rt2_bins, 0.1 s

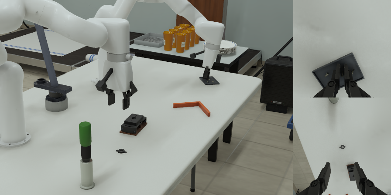R 464 -223 211, 0 0 -100, -100 9 0, 54. L 448 698 34, -14 -3 -99, -22 98 0, 9. Camera 1199 -1410 786, -43 82 -37, 88 47 2

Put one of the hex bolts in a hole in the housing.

0 128 128 128 128 128 128 99 129 128 128 128 128 128 227
